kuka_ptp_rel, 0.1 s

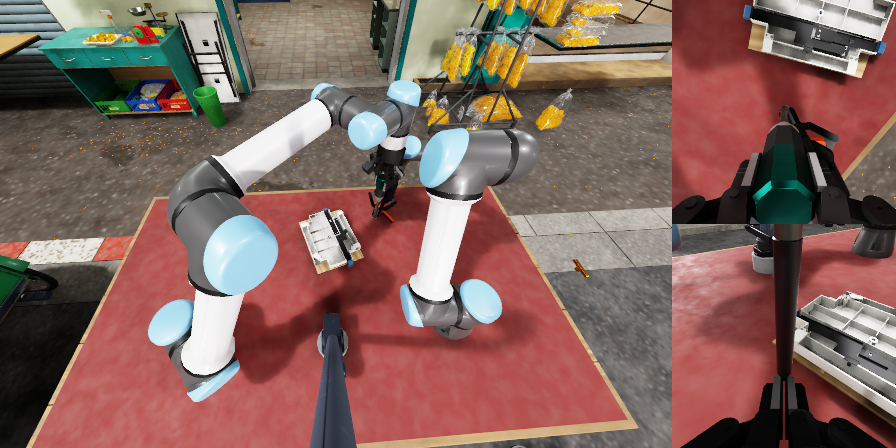R joints -3 29 96 66 66 13, 458 -208 110, -77 45 -46, 50 87 0, 2. L joints 48 33 53 83 90 -10, 439 -195 310, -2 2 -100, 84 53 -1, 33. Camera -89 -5 852, 56 -4 -83, -6 -100 0

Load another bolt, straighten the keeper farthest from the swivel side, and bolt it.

R: GRIP(0.0)
L: PTP_REL {A1 0.00, A2 -0.02, A3 0.06, A4 0.06, A5 0.02, A6 -0.69}
L: GRIP(0.3)
